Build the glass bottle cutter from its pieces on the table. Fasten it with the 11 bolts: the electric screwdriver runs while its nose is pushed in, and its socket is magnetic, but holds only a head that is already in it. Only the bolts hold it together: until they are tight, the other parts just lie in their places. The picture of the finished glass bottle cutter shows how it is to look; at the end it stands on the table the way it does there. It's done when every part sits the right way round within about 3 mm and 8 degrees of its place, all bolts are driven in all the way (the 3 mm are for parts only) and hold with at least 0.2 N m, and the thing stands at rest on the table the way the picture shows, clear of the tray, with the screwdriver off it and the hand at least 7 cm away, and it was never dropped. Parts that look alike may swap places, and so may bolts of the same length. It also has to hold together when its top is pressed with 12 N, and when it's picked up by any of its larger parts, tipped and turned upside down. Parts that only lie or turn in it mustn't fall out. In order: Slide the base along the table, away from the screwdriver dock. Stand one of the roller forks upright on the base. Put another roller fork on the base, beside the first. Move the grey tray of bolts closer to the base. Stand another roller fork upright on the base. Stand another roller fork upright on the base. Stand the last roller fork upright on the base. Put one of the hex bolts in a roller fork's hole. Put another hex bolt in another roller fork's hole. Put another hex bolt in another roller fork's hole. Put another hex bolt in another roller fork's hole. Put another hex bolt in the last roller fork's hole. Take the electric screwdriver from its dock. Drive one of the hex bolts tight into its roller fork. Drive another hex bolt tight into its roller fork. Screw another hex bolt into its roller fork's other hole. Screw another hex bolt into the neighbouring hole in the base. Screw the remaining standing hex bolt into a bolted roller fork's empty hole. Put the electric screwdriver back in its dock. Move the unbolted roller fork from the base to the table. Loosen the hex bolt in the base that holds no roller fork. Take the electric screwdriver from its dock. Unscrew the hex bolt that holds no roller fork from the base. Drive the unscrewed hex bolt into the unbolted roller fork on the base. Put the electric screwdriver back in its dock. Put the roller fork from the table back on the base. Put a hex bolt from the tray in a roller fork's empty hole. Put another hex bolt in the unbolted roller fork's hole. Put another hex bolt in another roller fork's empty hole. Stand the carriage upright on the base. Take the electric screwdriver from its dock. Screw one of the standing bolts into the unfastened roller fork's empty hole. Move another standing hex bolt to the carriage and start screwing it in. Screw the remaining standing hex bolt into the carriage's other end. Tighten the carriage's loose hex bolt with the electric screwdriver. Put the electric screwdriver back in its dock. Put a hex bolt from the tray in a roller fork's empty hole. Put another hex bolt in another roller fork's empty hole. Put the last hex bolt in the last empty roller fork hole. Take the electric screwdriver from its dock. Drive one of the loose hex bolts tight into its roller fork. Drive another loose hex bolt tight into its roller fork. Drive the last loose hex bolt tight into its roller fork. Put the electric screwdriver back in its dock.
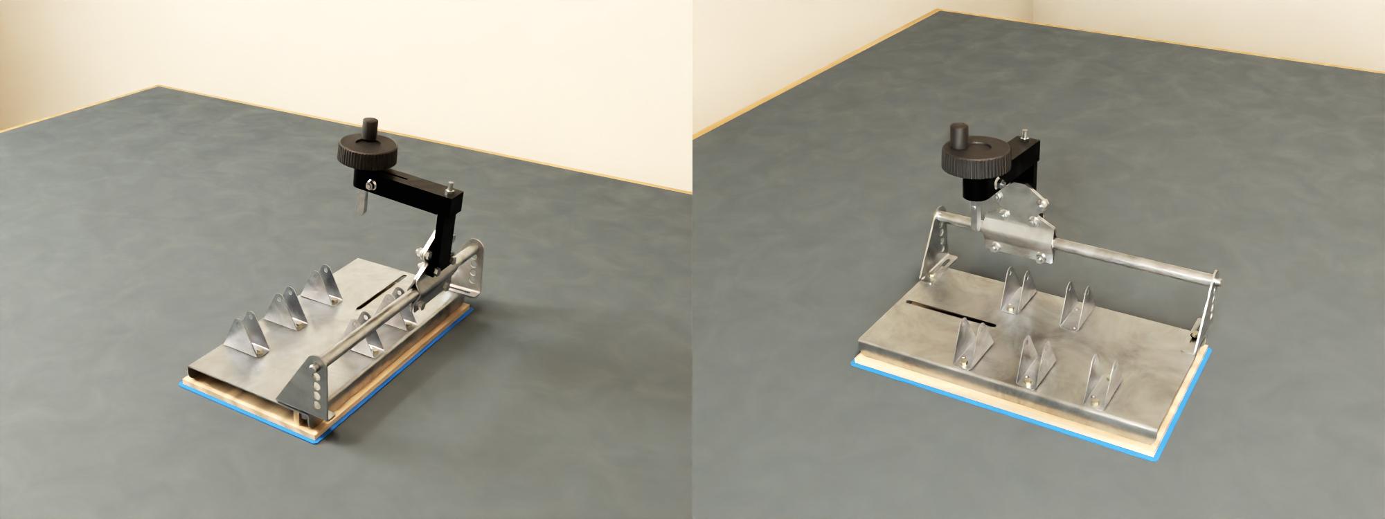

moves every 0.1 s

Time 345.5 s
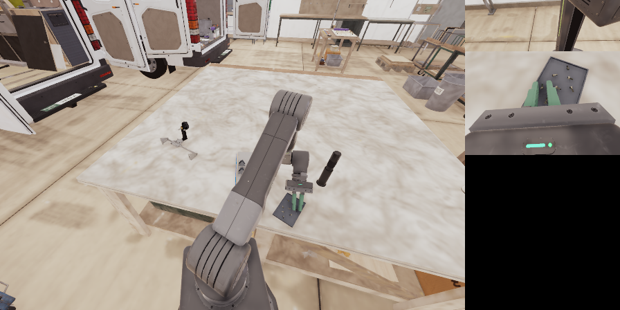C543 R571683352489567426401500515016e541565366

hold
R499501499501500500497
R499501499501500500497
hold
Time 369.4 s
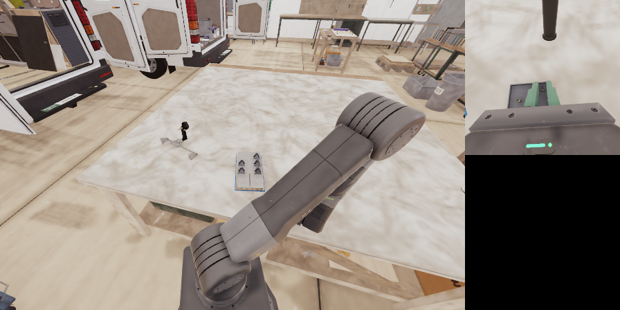C543 R579680363547567558578499437016e566549320

hold
R499499499500500500497
R499500500
R499503500500499500500
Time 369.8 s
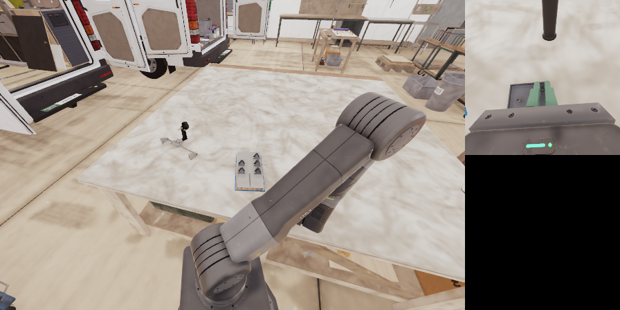C543 R579680363547567558578499437009e566549320

R499506500500498500500
R499507500500498500500
R499506500500498500500
R499504500
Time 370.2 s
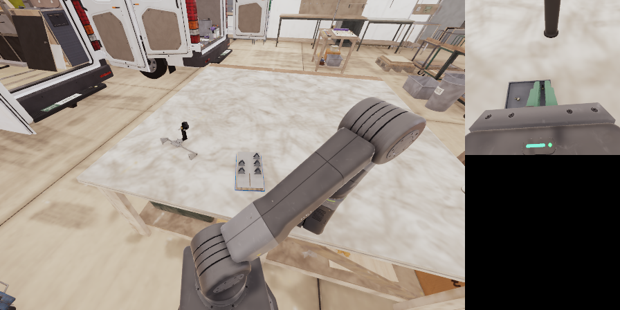C543 R579682363546567559579499439009e568551320

R499502500
hold
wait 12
R499501500500500500497
hold
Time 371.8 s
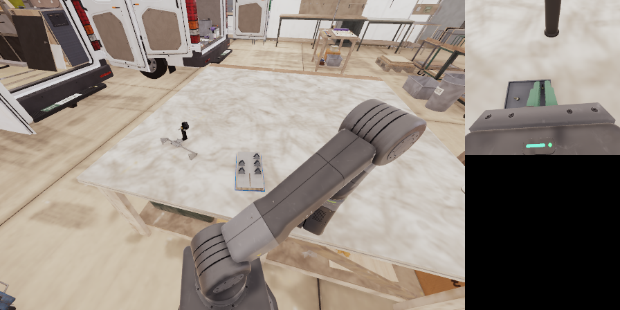C543 R579683363545567559580500440008e569552320

hold
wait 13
R498499500
R498495500
R497491502499497500500
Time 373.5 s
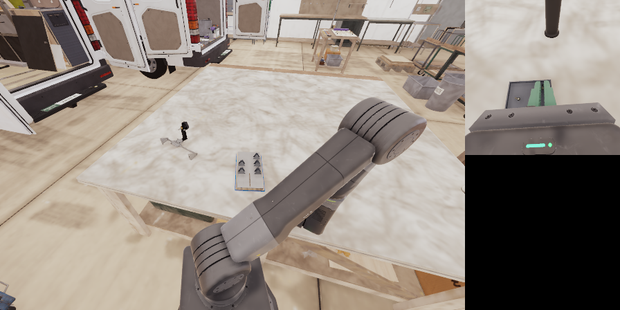C543 R579682363545567559580500440006e568551320

R496487504498493501500
R494487507496487502500
R492489509494481503500
R491493509493476504500
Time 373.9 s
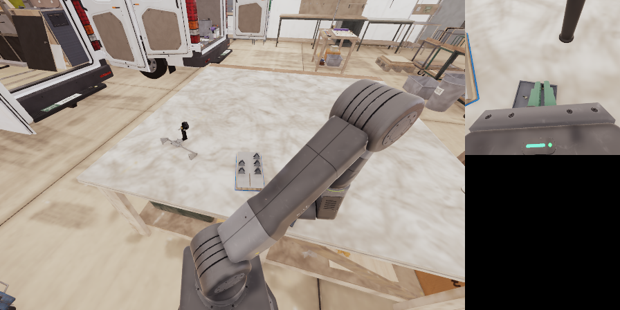C543 R577678366532571563589499455006e560542319

R491495509492474503500
R492496510491473502500
R490497510489472501500
R489497510489470500500
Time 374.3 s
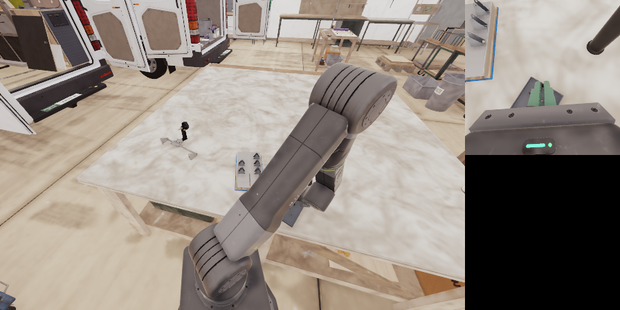C543 R573676370505579561600499494006e550537325

R489496509489469499500
R489496509489468498500
R490496509489468497500
R491496508490469496500
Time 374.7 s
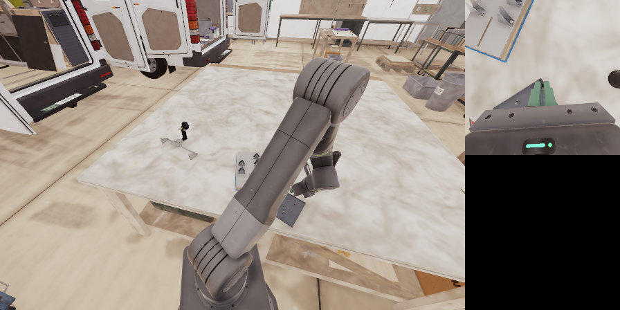C543 R569674374480589541590499545006e544537332

R493496508491469494500
R493495508492469493500
R494496508492469493500
R494497507493469492500
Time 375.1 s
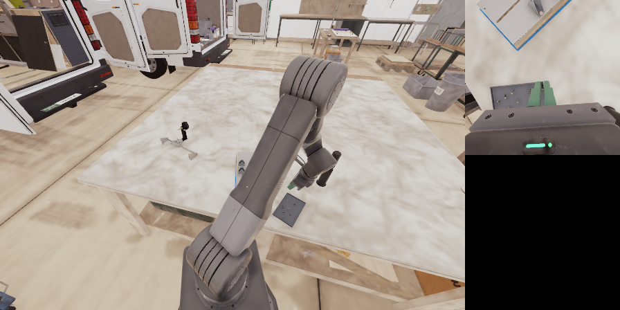C543 R567672378475595519560499580006e539537339

R495498508494469491500
R495499509496469491500
R496499510497470491500
R497498509498470490500
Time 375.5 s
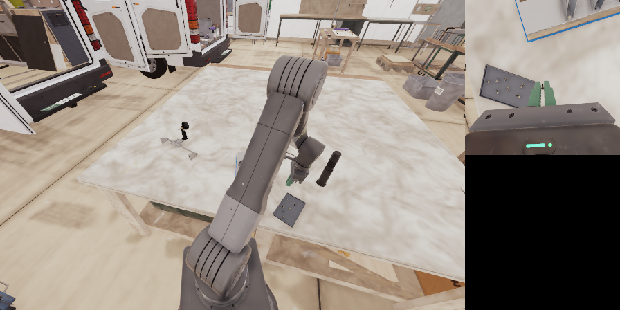C543 R565672382483599504519499598006e533539345

R497498510499470489500
R496498510500470489500
R496498511501470490500
R497497512502470490500
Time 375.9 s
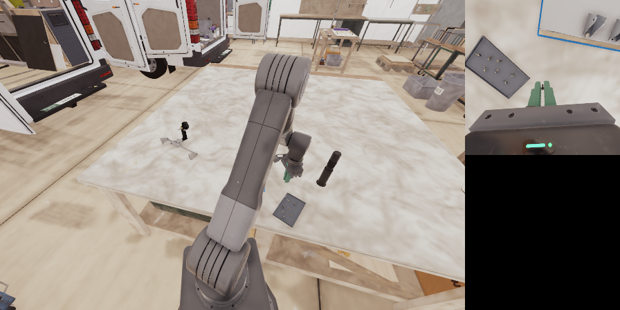C543 R564671387498600500474500597006e526538349

R497497512504470490500
R495497511505470491500
R495497512506470492500
R496497514506470492500
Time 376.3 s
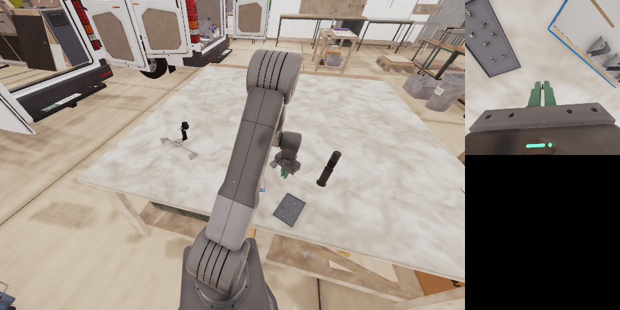C543 R563670392509599509434499575006e521536349

R495497514507470493500
R494497515508469494500
R494497514509469495500
R494497514510470495500
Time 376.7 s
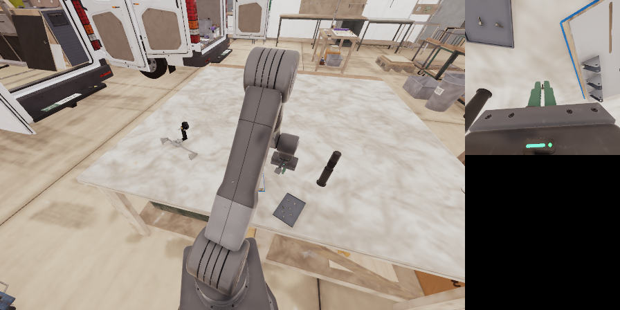C543 R561670399510596525408500539006e520535348

R493497514510470496500
R492497515510469498500
R491498515510468500500
R490498514511468501500
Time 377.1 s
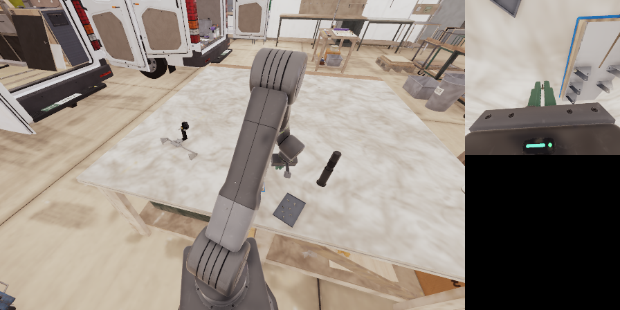C543 R558669405500592539400500500006e523535347

R489499514511468502500
R489499513511467503500
R488500513510467504500
R487500512510467506500
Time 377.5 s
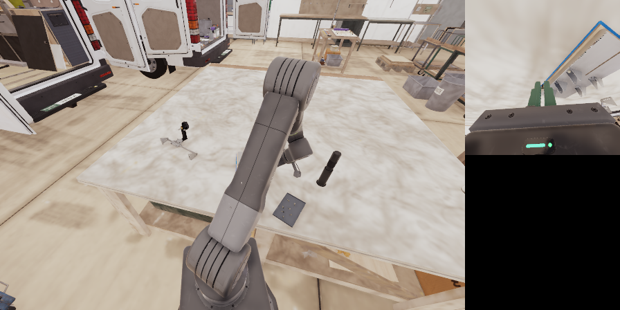C543 R553669412472584547414500449006e531540348

R487500512509467507500
R489499511508467508500
R489499510507467509500
R489499508507468509500
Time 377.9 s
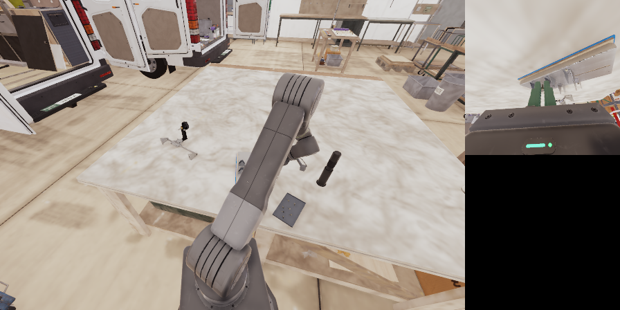C543 R548669416446575537443499418006e539550354

R489500506505469509500
R489501505504470510500
R491503505503474509500
R493504504502480507500
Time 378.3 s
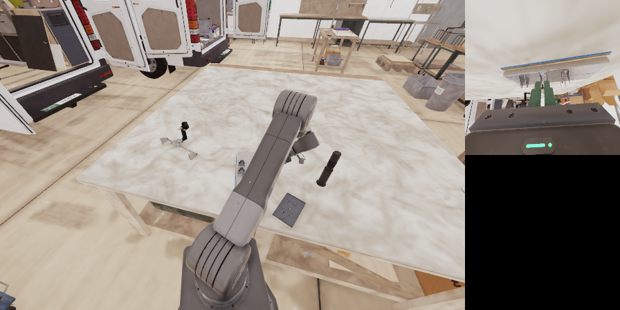C543 R544670419424564511486500401006e543565364

R494503502501488504500
R496503500500494502500
R497502499
hold
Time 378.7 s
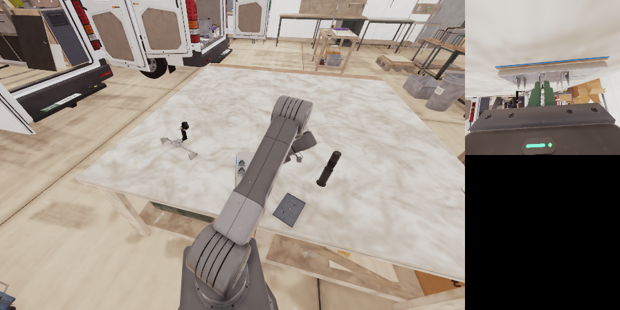C543 R543672420421561504495500400006e543570367

hold
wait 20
R498501499
R496505499
R493509499
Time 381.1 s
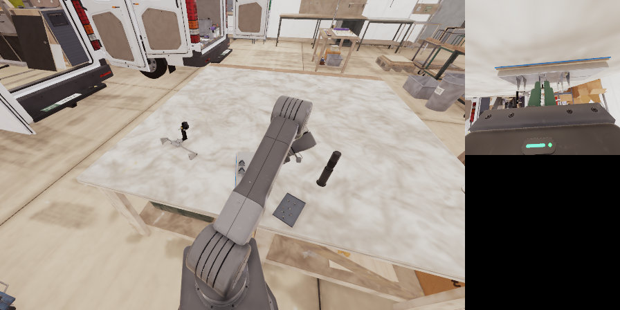C543 R542673420421561504494500400006e543571368

R491512499
R492512499
R493509499
R495505498
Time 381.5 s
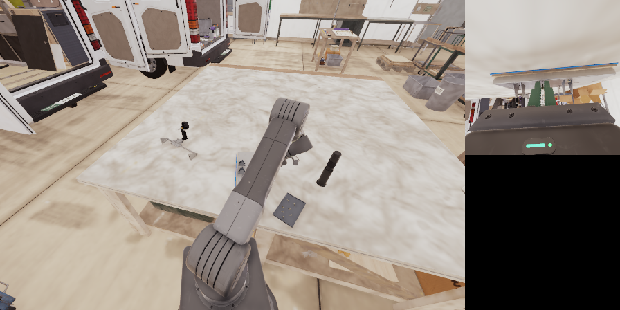C543 R539678420421561504494500400006e542573369

R497503498
R499502500
R499501501
R499500500
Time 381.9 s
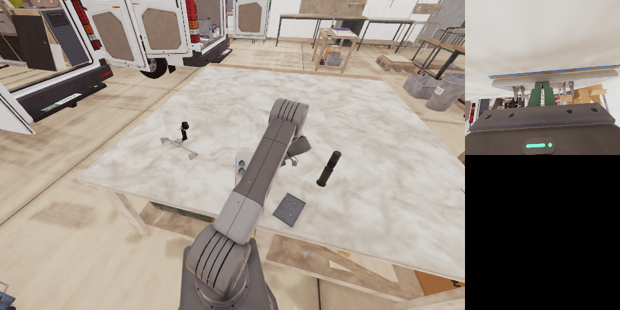C543 R539679420421561504494500400006e542574370

R499500497
hold
hold
R500500500
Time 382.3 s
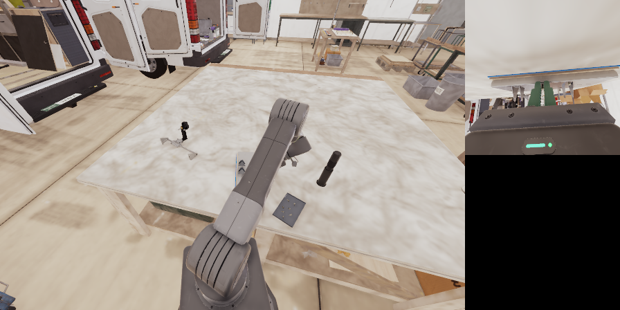C543 R538679419421561505494500400006e542574370

R501500501
hold
hold
hold
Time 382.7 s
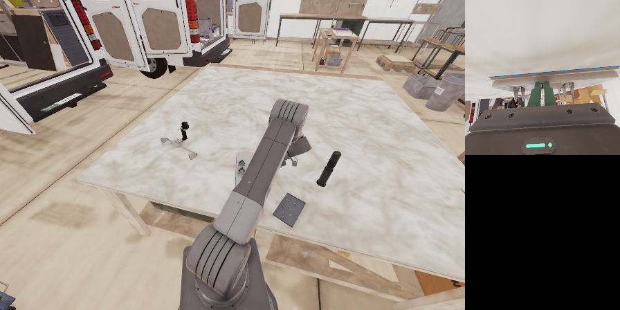C543 R539680420421561504494500400006e542574370

R499500498
hold
R499500499
R500500500
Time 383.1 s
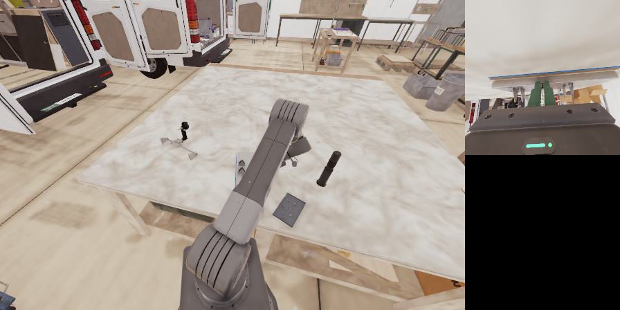C543 R539680420421561504494500400006e542574370

hold
hold
hold
hold
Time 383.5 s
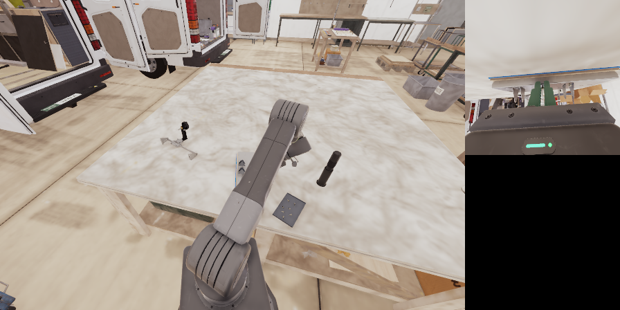C543 R539680420421561504495500400006e542574370

hold
hold
hold
hold
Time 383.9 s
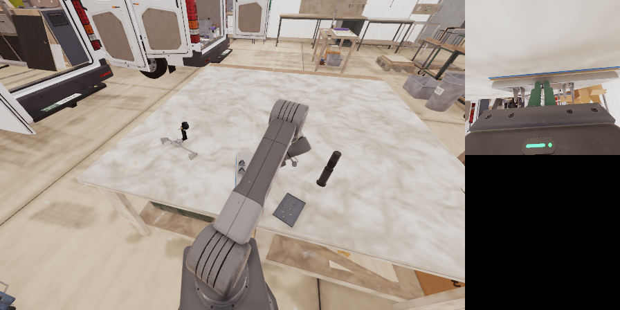C543 R539680420421561504495500400006e542574370

hold
hold
hold
hold
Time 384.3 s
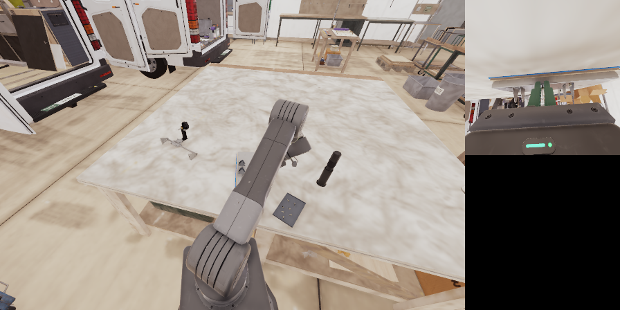C543 R539680420421561504495500400006e542574370

R500499500500500500504
hold
R500499499
R500498499
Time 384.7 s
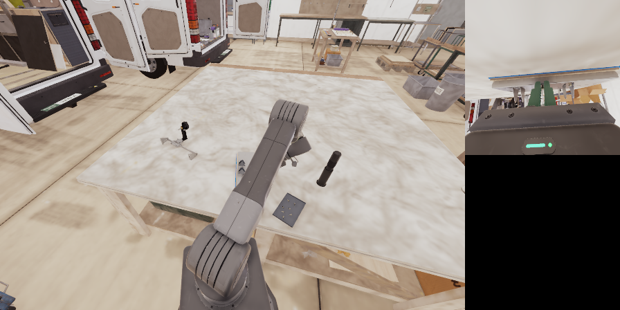C543 R539680420421561504495500400010e542575370

R501495499
R503490499
R505488498
R505489498
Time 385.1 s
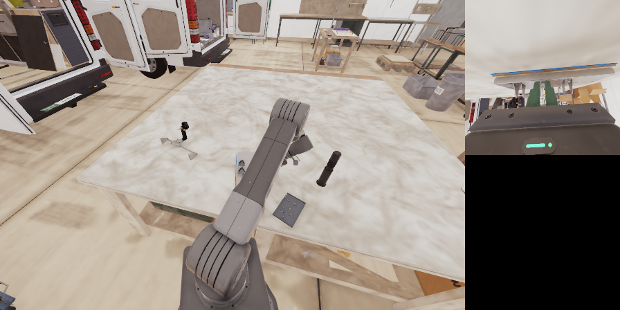C543 R540677420421561504495500400010e543573369

R503493499
hold
hold
R499499499
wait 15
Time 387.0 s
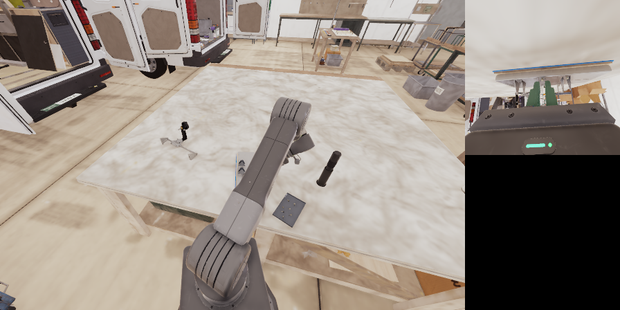C543 R541675420421561504495500400010e543572368

R499498498500500499500
R499496497500501498500
R500494495500503496506
R503493491500507494500
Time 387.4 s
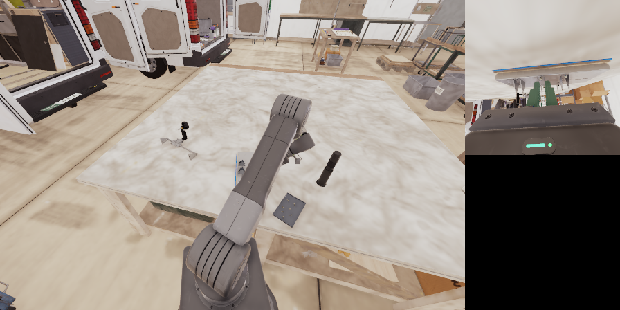C543 R541674418424564507491500400010e542569367

R505493486499511490500
R505494481497514486500
R505496478496515484500
R506497477495516483500
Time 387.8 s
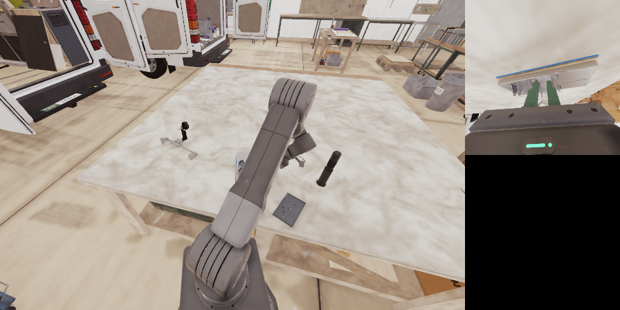C543 R544672410441578518471499404016e538555359

R507498476494517483500
R507497476493517484500
R507497476492516484500
R507497476491516484500
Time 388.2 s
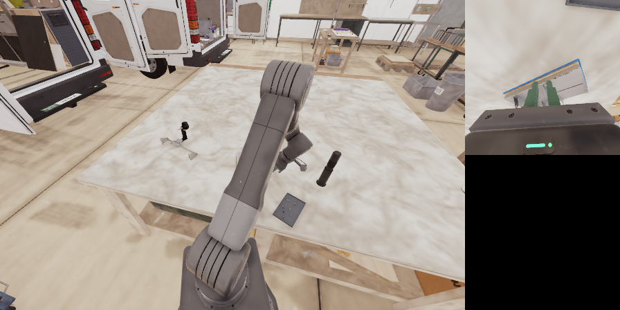C543 R547671401466592520448499415016e530542352

R506498475491517485500
R507499474490517486500
R507500473488517487500
R505501473487517488500
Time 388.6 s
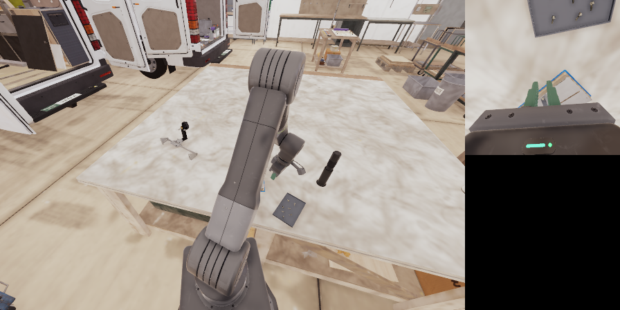C543 R551671390489599511428499431016e522535348

R504501472487516488500
R504501472486516489500
R505500472485517490500
R505500471485517490500
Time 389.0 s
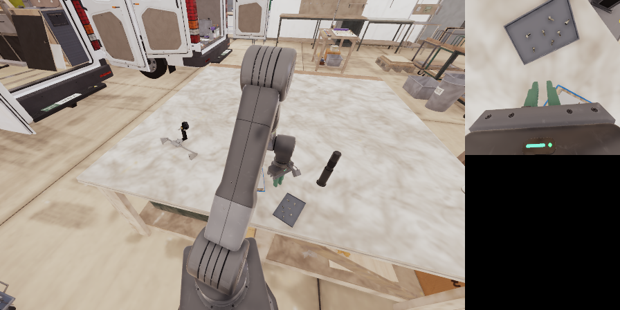C543 R553672380503600494415499448016e518534348

R504501471484517491500
R503502472484517493500
R502503472484517494500
R501503472484517495500
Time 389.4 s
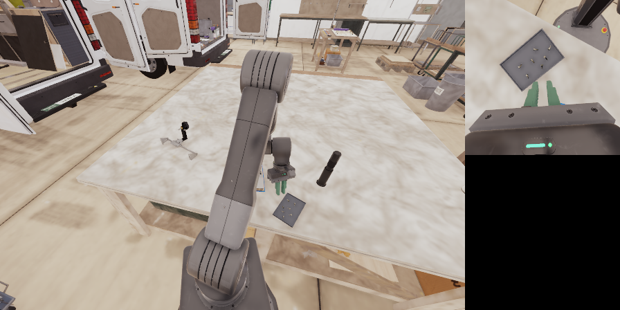C543 R554673368509595470404500471016e518537352

R500504472484516496500
R501504473483516497500
R500503472483516499500
R500503472484516500500
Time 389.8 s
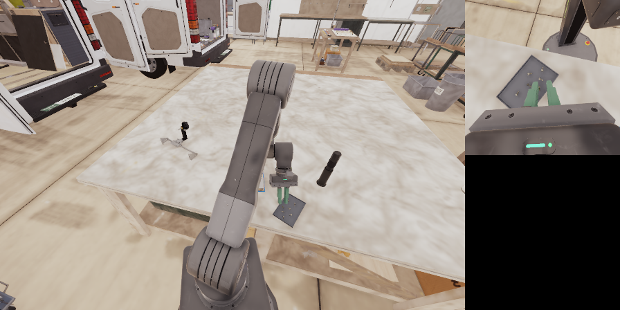C543 R554674356502584446400499495016e522543357

R500504473484515500500
R501505475484515501500
R500506480487513501500
R500507485491509501500
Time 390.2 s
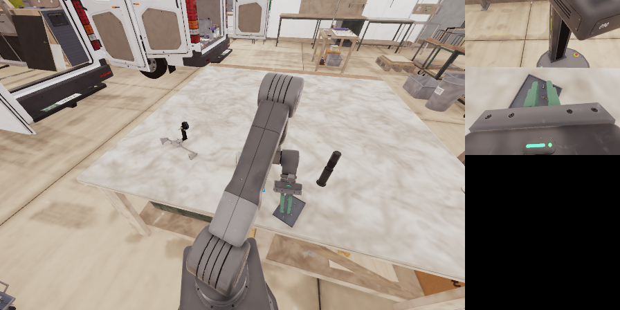C543 R555677346488571430401500516016e530552362

R498507490494506501500
R499507496
R499505499
hold
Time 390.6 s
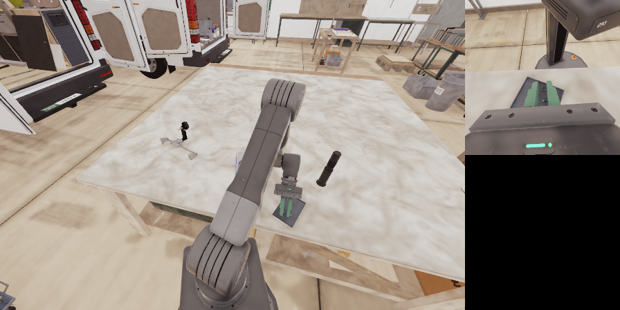C543 R555680344484567427402500522016e533557364

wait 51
R499499499500500500497
R499501499
R499503499500499500500
R500506499
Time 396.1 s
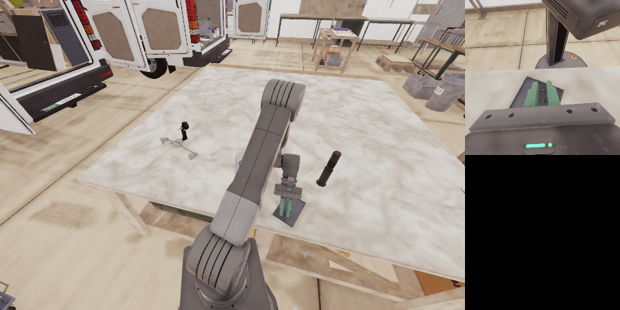C543 R554680344484567427402500521016e533557364

R499508499500499500496
R499507499
hold
R500501499
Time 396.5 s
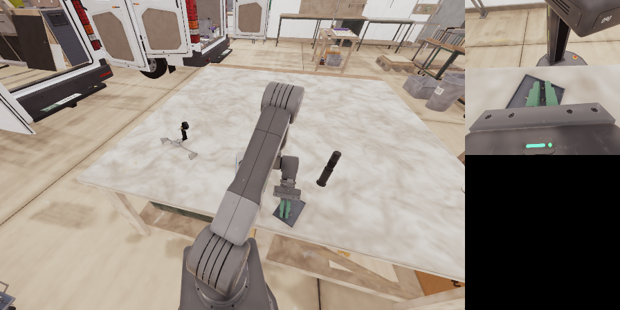C543 R555683344485567427402499520011e534559365

hold
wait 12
R499500499500499500497
hold
hold
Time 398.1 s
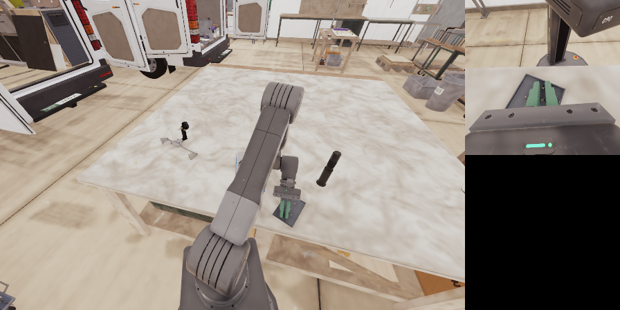C543 R555683344485566427402500519011e534559366

R499500499501500500507
R499500499501501500497
hold
R499500499500500500497
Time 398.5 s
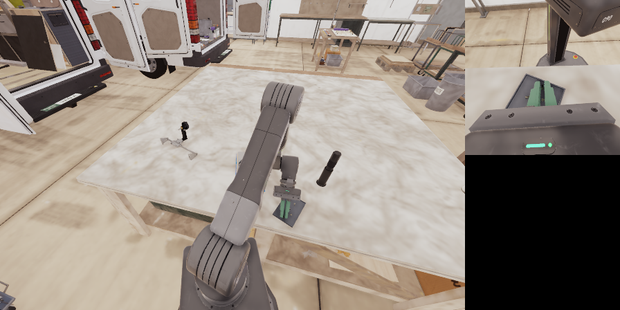C543 R555683344485567427402500520008e534559366

hold
hold
hold
hold
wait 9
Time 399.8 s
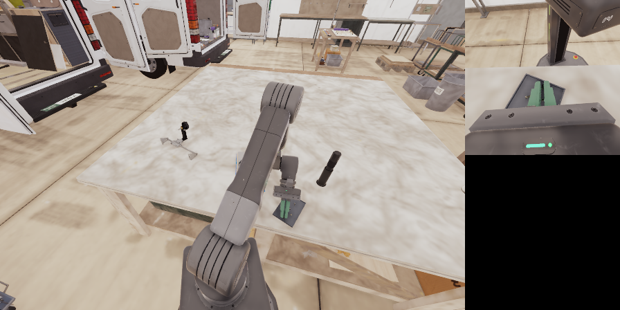C543 R555683344485567427402500519006e534559366

hold
R499498499
R500494499
R500489502502499500500
R500486507504496499500
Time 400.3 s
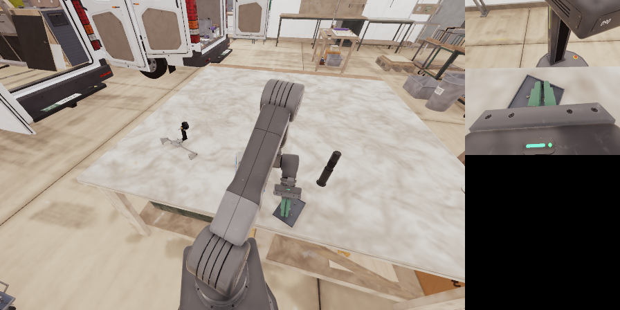C543 R555680345486568428402499518006e533557364

R499486514508492499500
R498488521512489499500
R499489525514486499500
R500491527516484499500
